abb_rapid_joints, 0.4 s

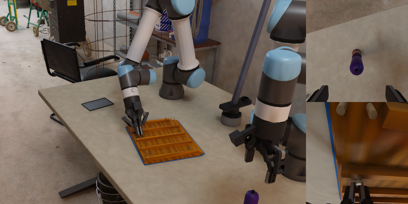R joints 5 19 135 163 54 -74, 477 -106 802, 8 60 -80, -99 14 0, 6. L joints -33 0 98 98 90 -49, 542 577 1054, 0 0 -100, -27 -96 0, 84. Camera 1157 989 1547, -51 -75 -43, -83 55 4
T_ROB_R: MoveAbsJ [5.0,18.6,134.7,163.0,54.2,-73.8], vmax, fine, tool0;
T_ROB_R: g_MoveTo 6.0;
T_ROB_L: MoveAbsJ [-33.4,0.0,98.0,97.9,89.9,-49.3], vmax, fine, tool0;
T_ROB_L: g_MoveTo 84.4;

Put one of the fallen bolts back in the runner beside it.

T_ROB_R: MoveAbsJ [7.4,12.5,131.5,154.0,58.6,-71.8], vmax, fine, tool0;
T_ROB_R: g_MoveTo 0.2;
